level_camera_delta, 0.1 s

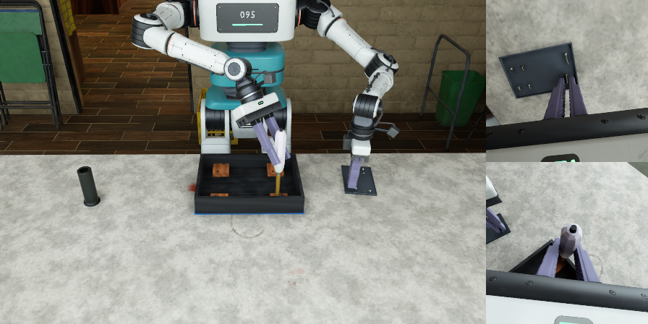R 100 599 917, 43 77 -47, -74 0 -67, 28. L 335 754 1016, 0 100 0, -17 0 -99, 9. Base. Camera 781, 0 56 83, 100 0 0

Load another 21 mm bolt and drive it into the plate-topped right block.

R500502500500500500472 L500503500500500500501 B500500500
